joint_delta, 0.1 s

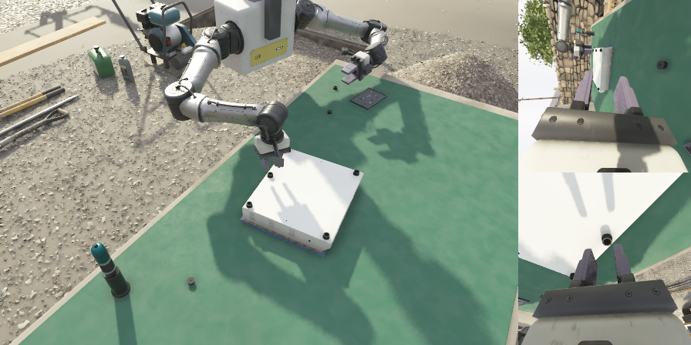R joints 83 56 -75 83 85 -98 45, 577 -412 111, 0 0 -100, -32 -95 0, 30. L joints 56 58 -59 122 132 -40 33, 426 114 157, -1 -97 -23, 1 23 -97, 36. Torso joints 159. Base. Camera 1185 -961 878, -55 45 -70, 64 77 -1

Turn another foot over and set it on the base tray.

R497517509574513488557500 L579490436506404470605500 T505 B500500500
